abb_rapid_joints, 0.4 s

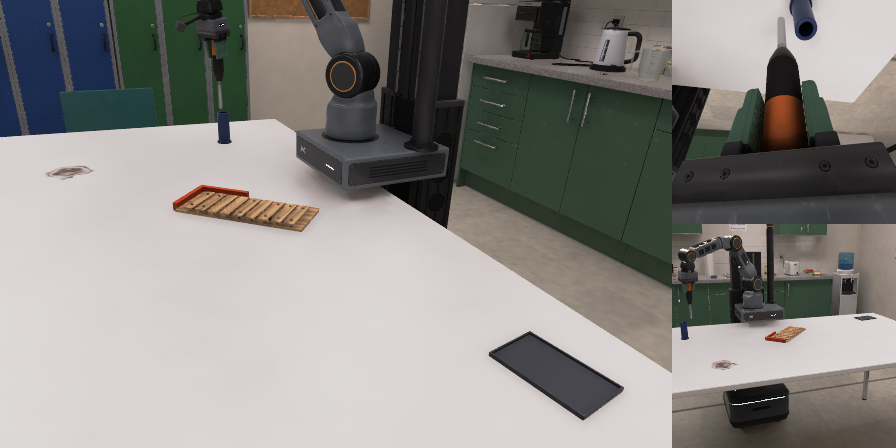R joints 57 26 82 -8 74 -74, 308 -427 295, -13 -5 -99, 33 -94 0, 33. Torso joints 480. Base. Camera 726 1208 469, -42 -81 -41, -89 45 3
MoveAbsJ [56.8,25.7,82.2,-8.5,74.3,-73.8], vmax, fine, tool0;
g_MoveTo 33.2;
Set_torso [479.9];
Set_base [0.0,0.0,0.0];

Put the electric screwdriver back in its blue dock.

MoveAbsJ [61.0,31.2,73.2,-8.5,77.1,-76.3], vmax, fine, tool0;
g_MoveTo 0.1;
